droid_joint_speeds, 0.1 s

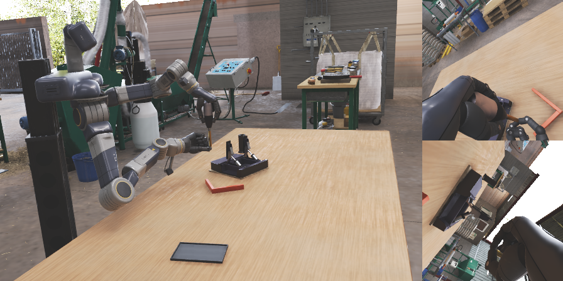R joints 63 33 -104 113 -30 -34 -26, 540 -78 158, 96 -26 -10, 26 97 0, 0, tips 18 41 106, 19 53 108, 7 43 68, -10 41 60, -21 41 55. L joints 4 97 -73 79 60 -90 59, 533 -75 278, 1 0 -100, -98 22 -1, 27, tips 14 -24 125, 23 -66 126, 6 -65 125, -10 -43 56, -21 -42 51. Torso joints 505. Base. Camera 183 -1668 580, 21 95 -23, 97 -23 -6

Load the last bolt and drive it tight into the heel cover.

[-0.01, 0.00, 0.01, 0.00, 0.00, -0.01, 0.00, 1.00, 0.000, 0.000, 0.000, 0.000, 0.000, 0.000, 0.000, 0.000, 0.000, 0.000, 0.000, 0.000, 0.000, 0.000, 0.000, 0.14, -0.09, 0.10, 0.09, 0.10, 0.23, -0.45, 0.87, 0.000, 0.000, 0.000, 0.000, 0.000, 0.000, 0.000, 0.000, 0.000, 0.000, 0.000, 0.000, 0.000, 0.000, 0.000, 0.000, 0.000, 0.000, 0.00]
